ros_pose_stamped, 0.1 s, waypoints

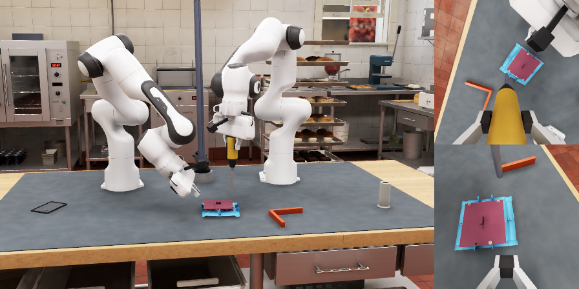R 471 -78 90, 9 67 -74, 98 -20 -7, 0. L 489 51 267, 2 -5 -100, -89 -45 1, 37. Camera 2123 -259 612, -97 15 -20, 15 99 0
right_pose: {position: {x: 0.4707, y: -0.0775, z: 0.0899}, orientation: {x: -0.731, y: -0.578, z: -0.260, w: 0.254}}
right_gripper: {position: 0.0000}
left_pose: {position: {x: 0.4885, y: 0.0507, z: 0.2669}, orientation: {x: 0.852, y: -0.522, z: 0.021, w: 0.016}}
left_gripper: {position: 0.0367}

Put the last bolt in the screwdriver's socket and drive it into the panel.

right_pose: {position: {x: 0.4827, y: -0.1209, z: 0.0975}, orientation: {x: -0.802, y: -0.493, z: -0.211, w: 0.262}}
right_gripper: {position: 0.0004}
left_pose: {position: {x: 0.5174, y: 0.0393, z: 0.3067}, orientation: {x: 0.905, y: -0.425, z: 0.022, w: 0.014}}
left_gripper: {position: 0.0267}
